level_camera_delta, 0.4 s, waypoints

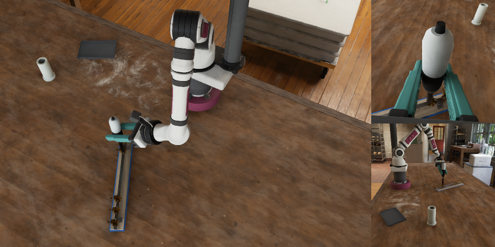R -226 943 591, -82 47 31, 35 0 94, 30. Camera 1848, -1 84 55, 100 1 0

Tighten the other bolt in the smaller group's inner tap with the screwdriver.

R497487515500504500470
